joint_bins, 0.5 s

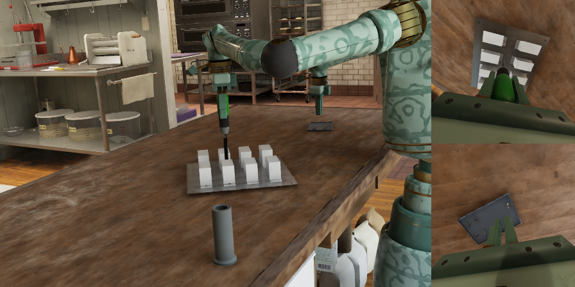R joints 73 58 -82 88 95 -92 -123, 511 -400 61, 6 -13 -99, 5 -99 14, 9. L joints 81 51 -66 88 121 -123 -68, 538 332 202, 1 0 -100, 57 -82 0, 34. Torso joints 306. Base. Camera -202 1546 476, 52 -82 -25, -85 -52 -7

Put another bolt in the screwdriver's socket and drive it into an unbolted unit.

124 119 129 99 133 129 118 22 123 129 129 128 122 133 124 2 128 128 128 128
